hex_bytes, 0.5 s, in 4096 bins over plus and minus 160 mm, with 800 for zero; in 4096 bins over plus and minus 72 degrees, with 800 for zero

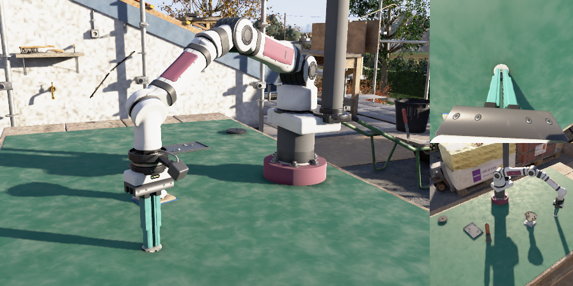R -119 374 768, 0 100 0, -76 0 -64, 4. Camera 391, 0 24 97, 100 1 0

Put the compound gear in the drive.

7D07E270D7FF80080EFFF
